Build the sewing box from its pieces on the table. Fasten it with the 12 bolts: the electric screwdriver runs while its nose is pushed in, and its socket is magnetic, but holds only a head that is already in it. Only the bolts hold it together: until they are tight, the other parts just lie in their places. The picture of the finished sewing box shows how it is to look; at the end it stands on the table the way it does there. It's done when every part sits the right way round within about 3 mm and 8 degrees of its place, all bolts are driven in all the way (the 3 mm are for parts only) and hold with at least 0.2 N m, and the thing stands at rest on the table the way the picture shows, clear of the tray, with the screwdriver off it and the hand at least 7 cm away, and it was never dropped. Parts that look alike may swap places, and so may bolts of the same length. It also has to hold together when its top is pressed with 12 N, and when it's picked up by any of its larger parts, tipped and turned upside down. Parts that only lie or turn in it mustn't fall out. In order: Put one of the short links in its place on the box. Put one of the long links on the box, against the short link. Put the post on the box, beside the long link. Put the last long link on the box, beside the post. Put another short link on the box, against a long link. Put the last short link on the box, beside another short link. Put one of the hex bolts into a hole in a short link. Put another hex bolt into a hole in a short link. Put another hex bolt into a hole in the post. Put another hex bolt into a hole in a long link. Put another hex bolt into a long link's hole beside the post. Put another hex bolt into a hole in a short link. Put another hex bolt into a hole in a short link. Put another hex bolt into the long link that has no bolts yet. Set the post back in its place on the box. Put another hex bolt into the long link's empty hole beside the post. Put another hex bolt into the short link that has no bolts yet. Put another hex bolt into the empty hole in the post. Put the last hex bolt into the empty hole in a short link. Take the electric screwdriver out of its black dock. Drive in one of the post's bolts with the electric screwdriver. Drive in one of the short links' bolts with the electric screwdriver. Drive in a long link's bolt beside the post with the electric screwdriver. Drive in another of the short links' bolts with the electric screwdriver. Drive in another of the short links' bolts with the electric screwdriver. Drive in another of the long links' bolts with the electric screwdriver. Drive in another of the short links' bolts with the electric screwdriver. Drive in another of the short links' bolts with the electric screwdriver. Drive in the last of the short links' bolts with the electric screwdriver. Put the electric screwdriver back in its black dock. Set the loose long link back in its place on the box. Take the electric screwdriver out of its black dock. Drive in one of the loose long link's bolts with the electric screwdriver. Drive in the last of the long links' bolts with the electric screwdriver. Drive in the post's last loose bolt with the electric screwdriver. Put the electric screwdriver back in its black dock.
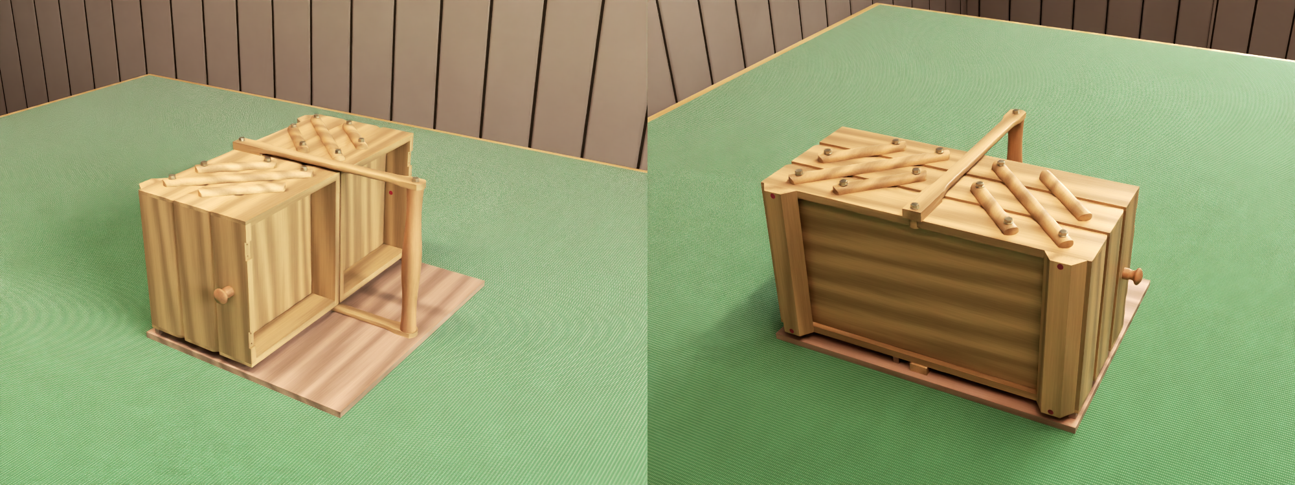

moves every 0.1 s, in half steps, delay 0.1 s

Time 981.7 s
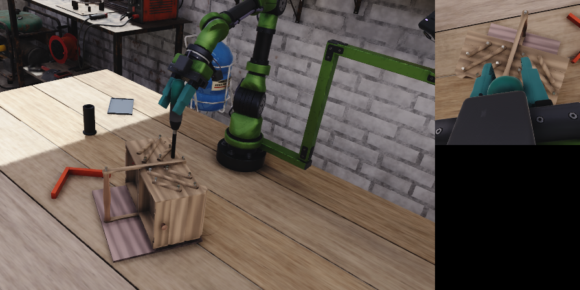C529 R483601470462579451422501563037e547546562

hold
hold
hold
hold
hold
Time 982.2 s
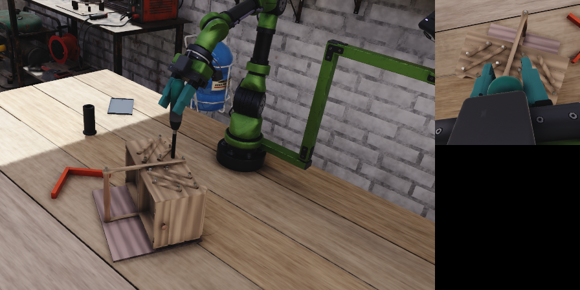C529 R483601470462579451422501563037e547546562

hold
hold
hold
hold
hold
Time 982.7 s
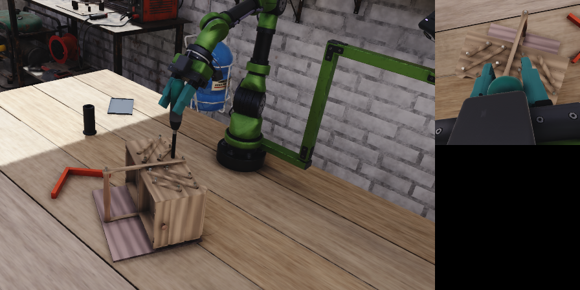C529 R483601470462579451422501563037e547546562

hold
hold
hold
hold
hold
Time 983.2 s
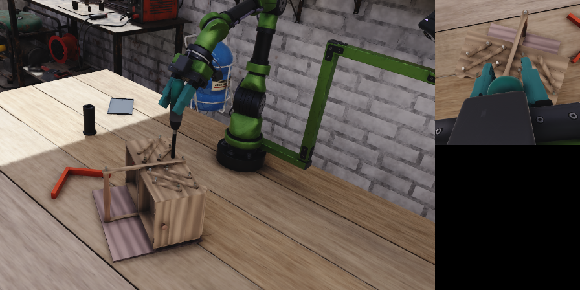C529 R483601470462579451422501563037e547546562

hold
hold
hold
hold
hold
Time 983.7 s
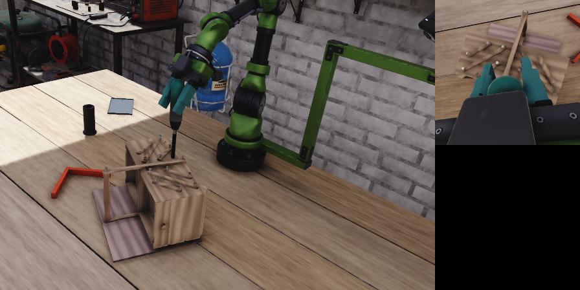C529 R483601470462579451422501563037e547546562

hold
hold
hold
hold
hold
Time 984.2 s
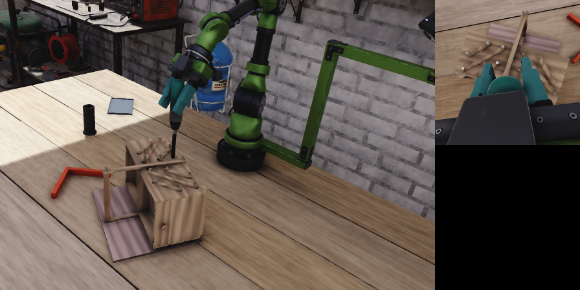C529 R483601470462579451422501563037e547546562

hold
hold
hold
hold
hold
